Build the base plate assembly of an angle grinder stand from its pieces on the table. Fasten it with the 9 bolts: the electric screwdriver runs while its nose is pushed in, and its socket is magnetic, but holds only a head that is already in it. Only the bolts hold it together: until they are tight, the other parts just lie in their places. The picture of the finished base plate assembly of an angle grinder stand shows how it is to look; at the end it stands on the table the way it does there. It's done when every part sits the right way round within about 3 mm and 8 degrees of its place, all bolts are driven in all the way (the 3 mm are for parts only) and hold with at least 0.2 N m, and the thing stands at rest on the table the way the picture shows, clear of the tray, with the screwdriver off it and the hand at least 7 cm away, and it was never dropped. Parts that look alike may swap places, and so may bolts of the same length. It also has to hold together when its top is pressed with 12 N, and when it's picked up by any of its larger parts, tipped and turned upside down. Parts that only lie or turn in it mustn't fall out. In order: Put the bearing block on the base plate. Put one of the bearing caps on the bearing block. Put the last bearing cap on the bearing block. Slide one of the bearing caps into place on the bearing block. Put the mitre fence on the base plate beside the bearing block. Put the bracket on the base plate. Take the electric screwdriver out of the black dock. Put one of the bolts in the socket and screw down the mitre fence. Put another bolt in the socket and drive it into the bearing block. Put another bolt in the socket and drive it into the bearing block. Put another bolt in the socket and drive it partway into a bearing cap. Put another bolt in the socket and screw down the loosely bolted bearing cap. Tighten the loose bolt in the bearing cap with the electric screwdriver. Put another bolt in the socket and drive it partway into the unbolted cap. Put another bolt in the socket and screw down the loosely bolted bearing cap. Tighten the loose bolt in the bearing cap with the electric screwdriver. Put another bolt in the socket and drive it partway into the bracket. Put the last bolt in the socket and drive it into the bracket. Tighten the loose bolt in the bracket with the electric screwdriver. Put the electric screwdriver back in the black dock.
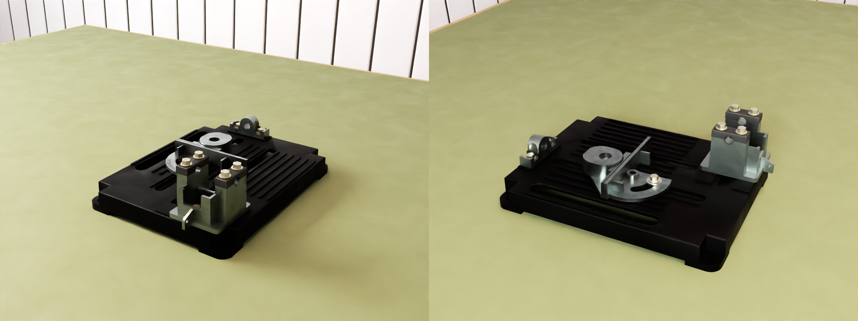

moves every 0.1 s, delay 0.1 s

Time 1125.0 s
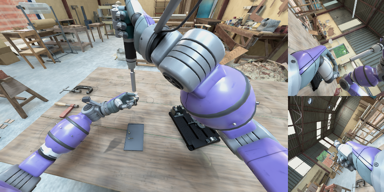C542 R475501317403486519521486597000t554600578i522535561m505532559r489529555e569565277 L493567314579471446444503417000t518460606i519446607m507455563r490457557e407590254 E510542

L500487501501502500500
L500489500
L500492500
L500496500
hold
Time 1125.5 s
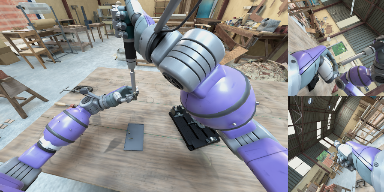C542 R475501317403486519521486597000t554600578i522535561m505532559r489529555e569565277 L493559314577472442441505419000t518460606i519446607m507455563r490457557e407588258 E510542

hold
L500500500
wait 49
L500500500499500500500
L499499499498496500500
L499498499497494499500e499506487
L499498499498495499500
Le503506493
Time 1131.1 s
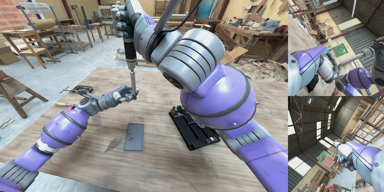C542 R475501317403486519521486597000t554600578i522535561m505532559r489529555e569565277 L493559314579470447445503416000t518460606i519446607m507455563r490457557e406589255 E510542

L500499499500498500500
L500499499500498500500
L500499499500498500500
L500499500500498500500
L500499500500498500500
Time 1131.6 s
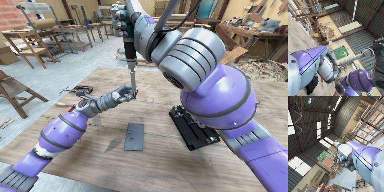C542 R475501317403486519521486597000t554600578i522535561m505532559r489529555e569565277 L493558314581469451449502414000t518460606i519446607m507455563r490457557e406590253 E510542

L500499500500498500500
L500499500500498500500
L500499500
hold
hold
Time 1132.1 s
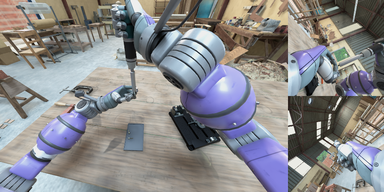C542 R475501317403486519521486597000t554600578i522535561m505532559r489529555e569565277 L493557314583469453452502412000t518461606i519446608m507455563r490457557e406590252 E510542

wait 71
Lt500497498
L500500500t500499499i500501499
Lt500501500i500499500
hold
Lt500502500i500498500
Lt500503500i500497500
Lt500506500i499494500m500501504r500501504
Lm500500506r500502506
Lm500500506r500502506
Lm499500506r500501505
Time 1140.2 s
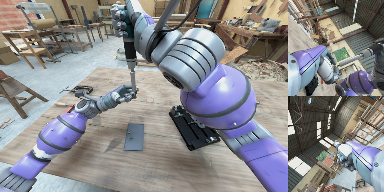C542 R475501317403486519521486597000t554600578i522535561m505532559r489529555e569565277 L493557314583469453452502412004t518466606i518439608m507456567r490459560e406590252 E510542

Lm499500502
Lm500500502r500500502
Lm500500502
Lm500501503r500500501
hold
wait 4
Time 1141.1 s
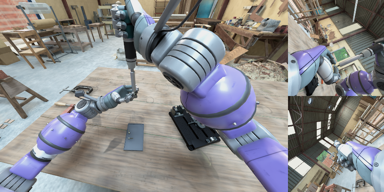C542 R475501317403486519521486597000t554600578i522535561m505532559r489529555e569565277 L493557314583469453452502412005t518467606i518438608m506457574r490460566e406590252 E510542

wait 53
R504499498
R511499495
R518497497500501500500
R521493502501502500500
R523489513502503501500 L500500500501500502500
R527488525503506502500e515495496 L499500500502500505500
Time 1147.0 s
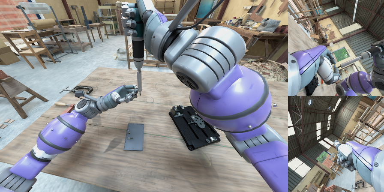C542 R482499317403485520522485596000t554600578i522535561m505532559r489529555e574564275 L493557314583469453452502412005t518467606i518438608m506457574r490460566e406590252 E510542

R531493533503508503500 L499499501504500508500
R534500534503509502500e514505490 L499499501505500509500
R536510532502510501500 L499498501505500509500
R537517528501510501500e513514484 L499498500505500509500
R535525525500510501500 L498498500506500510500
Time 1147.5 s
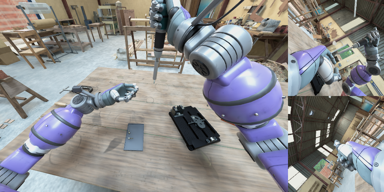C542 R499498333408481533536482591000t554600578i522535561m505532559r489529555e582566271 L493558315586484452452502413005t518467606i518438608m506457574r490460566e401584255 E510542

R532530523499510501500e507520481 L498498500506500510500
R529534520499510500500 L499498500505500510500
R529538518498510499500 L499498500505500510500
R527539516498509499500e502521478 L499497500505500509500
R528540515498509499500 L499498500506500509500
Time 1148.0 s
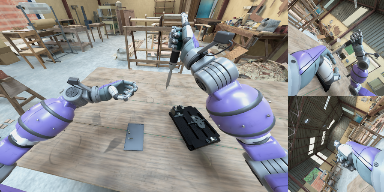C542 R517515345415480549552483584000t554600578i522535561m505532559r489529555e585577260 L492557315587505451451502413005t518467606i518438608m506457574r490460566e395576259 E510542

R526540512498508499500 L499498500505500510500
R525542510497508499500e499519478 L499498500505500510500
R519536506497507498500 L499498500505500510500
R514528504498505498500 L500498500506500510500
R508522502499503499500 L500497500506500510500
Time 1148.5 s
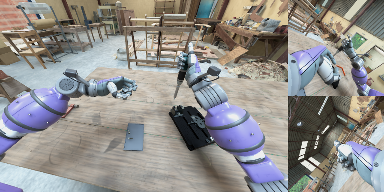C542 R531537351423484562564485576000t554600578i522535561m505532559r489529555e584587249 L491557315585525453451502413005t518467606i518438608m506457574r490460566e391567263 E510542

R505519502499502500500 L499498501505500509500
R502515501 L499499500505500509500
R500514501 L499498500505500510500
R500510500 L500498500506500510500
L499498500506500509500
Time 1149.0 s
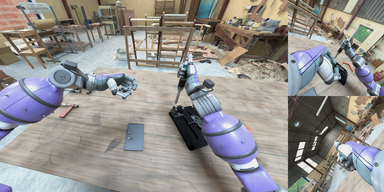C542 R534547352425485564566486574000t554600578i522535561m505532559r489529555e581592244 L491557315578544456450502413005t518467606i518438608m506457574r490460566e389560266 E510542

L499498500505500509500
L500498500505500510500
L500498500505500510500
L500498499505500510500
L500498499506500510500
